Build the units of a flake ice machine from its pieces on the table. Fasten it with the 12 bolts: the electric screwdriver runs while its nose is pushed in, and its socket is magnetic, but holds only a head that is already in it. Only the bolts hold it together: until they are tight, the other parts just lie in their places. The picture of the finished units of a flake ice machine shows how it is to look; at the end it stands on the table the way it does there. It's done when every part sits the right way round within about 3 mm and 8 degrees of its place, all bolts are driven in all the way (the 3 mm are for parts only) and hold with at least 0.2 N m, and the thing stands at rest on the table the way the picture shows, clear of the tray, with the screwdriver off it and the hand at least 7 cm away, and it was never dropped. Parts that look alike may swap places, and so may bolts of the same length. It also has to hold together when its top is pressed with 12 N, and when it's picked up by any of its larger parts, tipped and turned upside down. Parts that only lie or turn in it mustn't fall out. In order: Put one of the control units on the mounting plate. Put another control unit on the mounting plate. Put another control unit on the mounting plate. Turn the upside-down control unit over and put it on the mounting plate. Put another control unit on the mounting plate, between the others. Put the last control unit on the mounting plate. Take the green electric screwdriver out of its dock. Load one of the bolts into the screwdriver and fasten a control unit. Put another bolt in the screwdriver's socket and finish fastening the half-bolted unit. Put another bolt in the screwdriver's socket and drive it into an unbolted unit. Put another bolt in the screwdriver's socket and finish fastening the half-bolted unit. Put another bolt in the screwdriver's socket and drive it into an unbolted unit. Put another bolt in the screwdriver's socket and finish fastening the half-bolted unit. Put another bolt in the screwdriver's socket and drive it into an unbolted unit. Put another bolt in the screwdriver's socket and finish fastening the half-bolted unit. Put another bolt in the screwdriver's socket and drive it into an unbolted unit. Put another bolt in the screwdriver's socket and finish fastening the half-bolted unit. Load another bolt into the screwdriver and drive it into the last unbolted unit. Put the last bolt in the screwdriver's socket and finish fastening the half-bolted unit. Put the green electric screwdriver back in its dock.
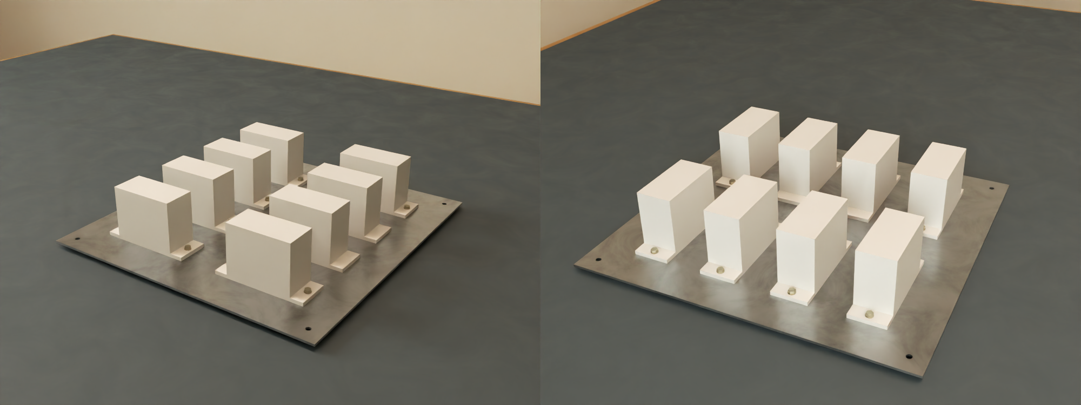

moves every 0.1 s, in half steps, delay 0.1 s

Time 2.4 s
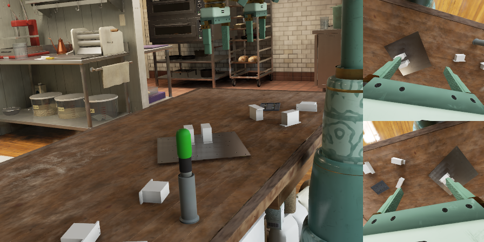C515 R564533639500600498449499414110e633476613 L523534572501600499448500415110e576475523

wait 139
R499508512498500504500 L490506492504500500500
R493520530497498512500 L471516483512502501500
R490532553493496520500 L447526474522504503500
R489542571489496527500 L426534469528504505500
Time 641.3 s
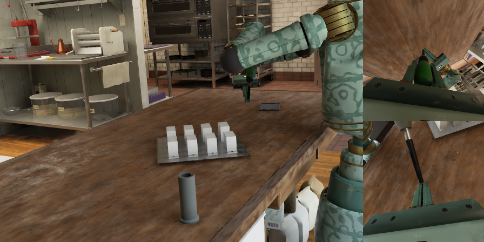C515 R566605709497571429400498503002e634550728 L565570684500581559452448571034e537542585

L502508506
L502510506
L502508506
hold
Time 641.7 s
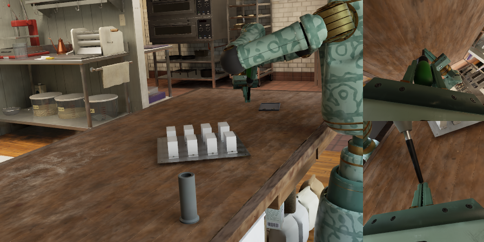C515 R566605709497571430400499503002e634550728 L565571684500581559452449571034e538542586

hold
hold
L502500500
L502498498500500500500
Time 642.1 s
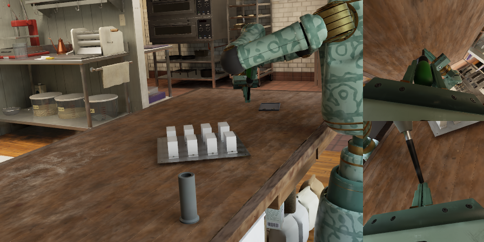C515 R566606709497571430400499503001e634550728 L565571685500581559452448571034e538543586

L502496496
R500494496
L502500498
L502500500
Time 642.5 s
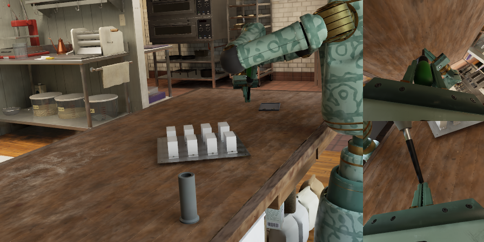C515 R566605709497571429400499503002e634550728 L565570684500581559452448571034e538542586

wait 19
L502498498
L502494496
L500494498
L498494500
hold
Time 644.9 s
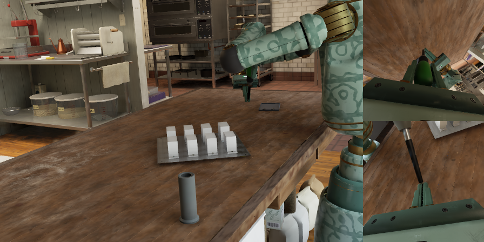C515 R566605709497570429400498503002e634550728 L565570683500581559452449571034e537542586

L500498500
L500500500
L500502500
L500502502
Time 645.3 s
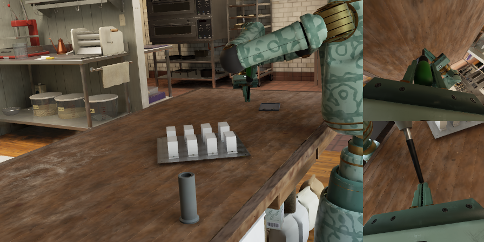C515 R566605709497570429400498503002e634550728 L565570684500581559452449571034e537542586

L502502502
L502496498
R500496498
hold
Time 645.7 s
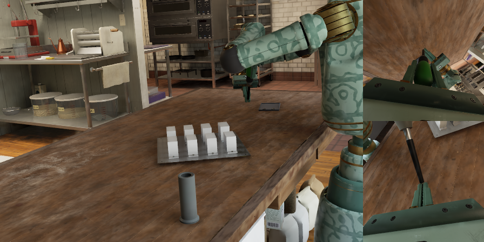C515 R566605709497570429400498503002e634550728 L565570684500581559452448571034e537542586

hold
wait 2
L502500500
L500506504
L500508506
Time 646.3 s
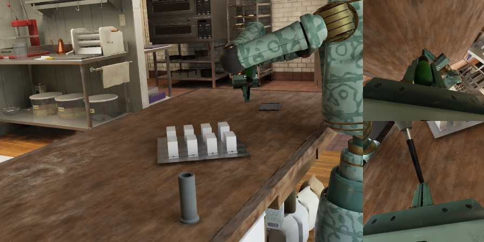C515 R566605709497571429400498503002e634550728 L565570684500581559452448571034e537542586

L500510506
L500508506
L500506506
hold
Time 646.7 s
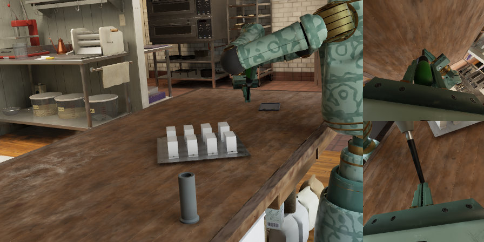C515 R566606709497571430400499503002e634550728 L564571685500581559452448571034e538542586

hold
hold
L500500500
L502498498
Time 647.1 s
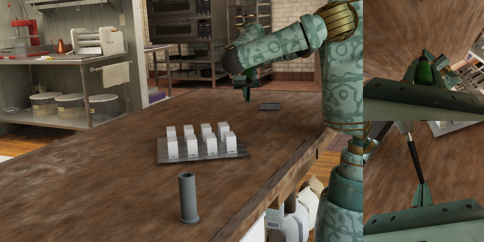C515 R566605709497571430400499503001e634550728 L565571685500581559452449571034e538542587

L502496496
L502496498
hold
hold
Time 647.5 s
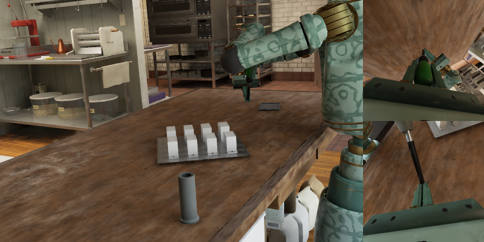C515 R566605709497571429400498503002e634550728 L565571685500581559452449571034e538542586

hold
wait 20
R500498498500500500514
R500498498500500500512 L502498498
R502498498
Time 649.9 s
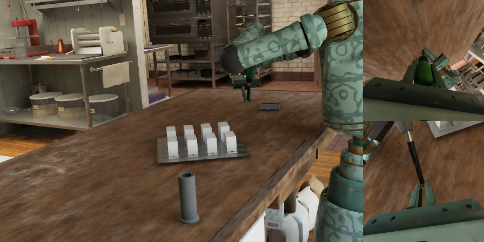C515 R565605709497571429400498503014e634550728 L565571685500581559452449571034e538542586

hold
hold
L500496498
L500496496
L502494496
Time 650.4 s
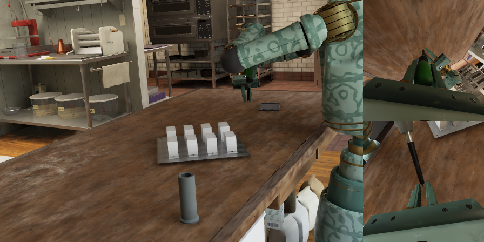C515 R566605709497571429400498503014e634550728 L565571684500581559452449571034e538542586

R500496500 L502492496
R503484512 L501480486
R507470528 L499464472500500500500
R520472537506492502500 L486452457494506500500
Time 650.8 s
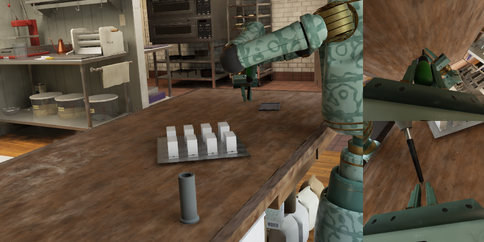C515 R566603711497571429400498503014e635548729 L565568682500581559452448571034e536539584

R530484537512480501500 L471450445484514501500
R532492533516472503500 L457462444476518503500
R531498529518468505496 L451472446474520505500
R531504525520468507500 L449478444472522505500
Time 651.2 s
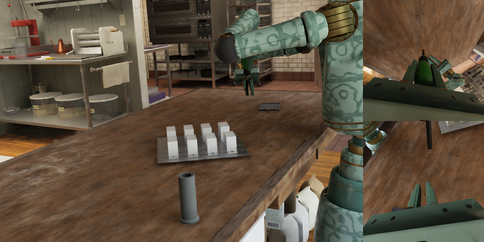C515 R571600718504576435401497490014e635545731 L559560672504587550459456580033e533531579

R531506523518468507500 L449484442470522507500
R531508521518468509500 L445490443470520507500
R531508521519468511500 L445494443470520507500
R531508521517468511500 L445502441470520509500
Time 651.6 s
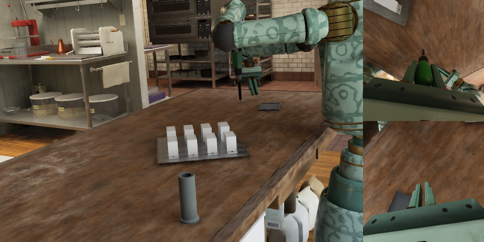C515 R577601723513585448406494466009e639544733 L548557661506595529474473593034e531521575

R529506519515468511500 L445512441471520511500
R527506517515468513500 L445528441471518511500
R527508517515468513500 L449544444475516511500
R525510515513466515500 L460558452482510507500
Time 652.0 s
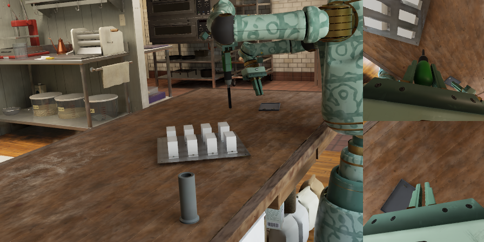C515 R583603727516591462417491444009e645545735 L537560648502600507489493599034e531517573

R525512515511466516500 L470566461492504502500
R525514515511468516500 L483556473
R523516517509468518500 L493542484
R523516515509468518500 L500522492
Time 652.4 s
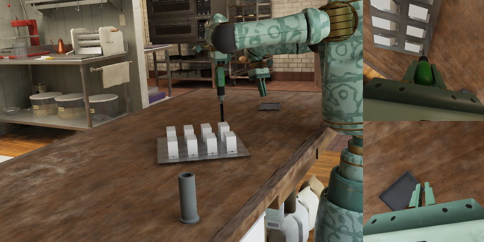C515 R588606731512596476437488423009e655547737 L529574639499600499494500600034e531525568

R523518513507468518500
R523520511505468518500
R522520509505468518500
R518518507505472518500
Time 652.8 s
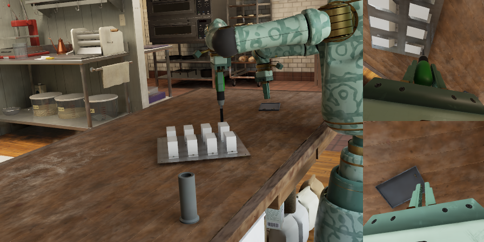C515 R592610734505598481456486411009e662549738 L529577639499600499494501600034e531526567

R512518505503476516500
R508520502500482510500
R508520502500490506500 L500498500
R506514502
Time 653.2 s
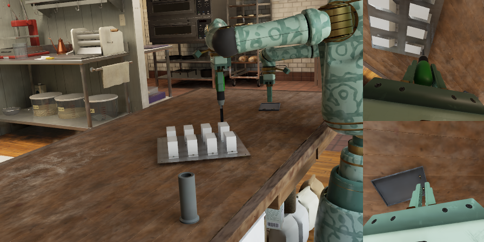C515 R595614735498599484475484405009e669551737 L529577639499600499494501600034e531526567

hold
hold
hold
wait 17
L500498496
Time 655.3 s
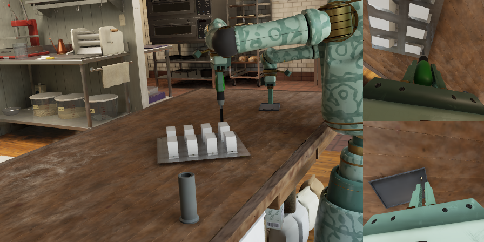C515 R595616735497599484476484404009e670552737 L529577639499600499494501600034e531526567

L500498490
L499500488502500500500
L502500492
L502502496
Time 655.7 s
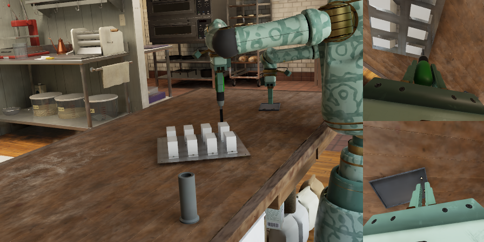C515 R595616735497599484476484404009e670552737 L529577637499600500494500600034e531527565

hold
L500500498
L502500498
hold
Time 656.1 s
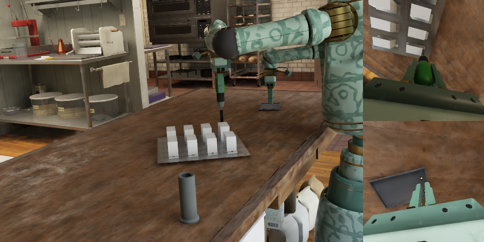C515 R595616735497599484476484404009e670552737 L529578637499600500494500600034e531527565

hold
L502498500
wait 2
L500498498e502508500
L500500498
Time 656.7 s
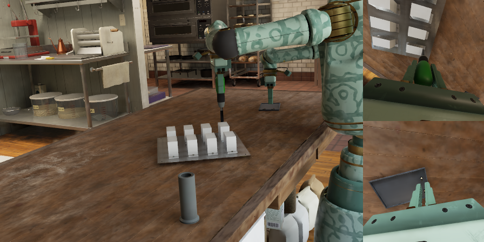C515 R595616735497599484476484404009e670552737 L529578637499600500494500600034e531527565

L500502498
L502504500
L500498500
hold
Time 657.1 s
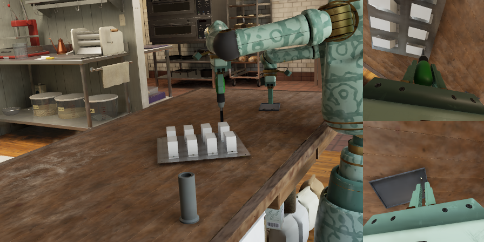C515 R595616735497599484476484404009e670552737 L529578637499600500494500600034e531529565

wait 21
L502498500
L502500500
L500500502
hold
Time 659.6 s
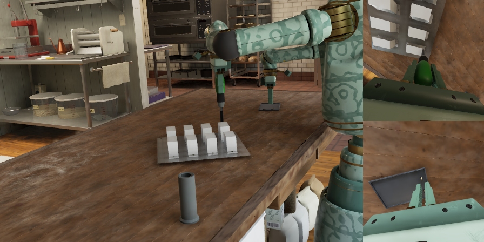C515 R595616735497599484476484404009e670552737 L529578637499600500494500600034e531528565

L500500502
hold
hold
L502498498
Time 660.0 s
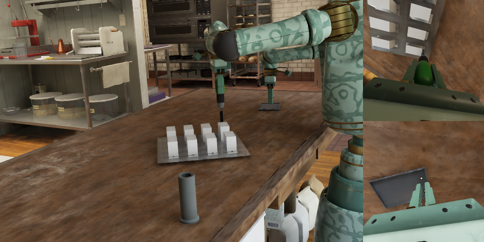C515 R595616735497599484476484404009e670552737 L529579637499600500494500600034e531529565

hold
L502500498
L502500498
L502500498
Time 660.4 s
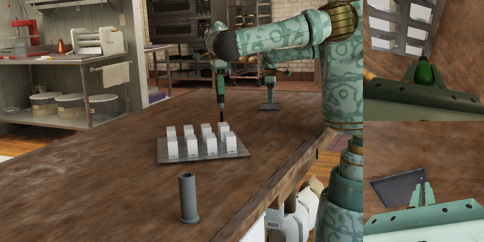C515 R595616735497599484476484404009e670552737 L529579637499600500494500600034e531529565

L502500498
L502502498
hold
hold
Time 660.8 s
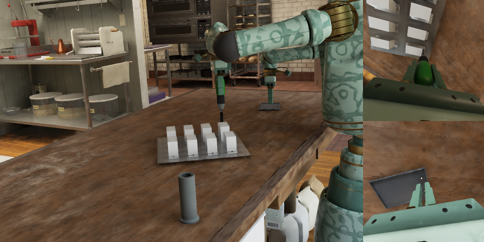C515 R595616735497599484476484404009e670552737 L529580637499600500494499600034e531529565

hold
hold
Le498482500
hold
hold
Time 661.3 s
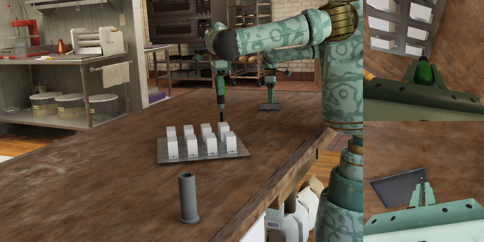C515 R595616735497599484476484404009e670552737 L529580637499600500494499600034e531528565

hold
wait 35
L502500500
L502504500
L502508498
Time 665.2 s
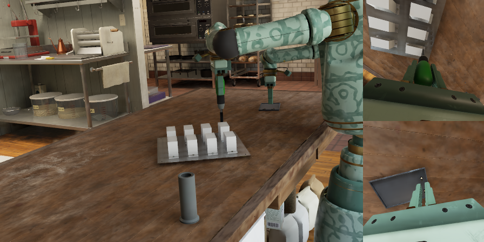C515 R595616735497599484476484404009e670552737 L529580637499600500494500600034e531527565

hold
L500506498
hold
L502506500
